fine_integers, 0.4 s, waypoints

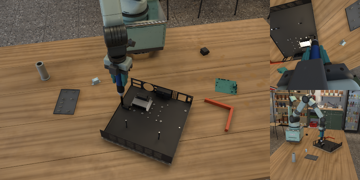R 411 -142 198, -1 0 -100, -54 -84 1, 32. Camera 1050 -164 892, -64 8 -76, 15 99 -2
41072,-14196,19820,30125,-8743,-193,3242

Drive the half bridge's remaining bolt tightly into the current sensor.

41414,-14500,19727,30189,-8758,-181,2243
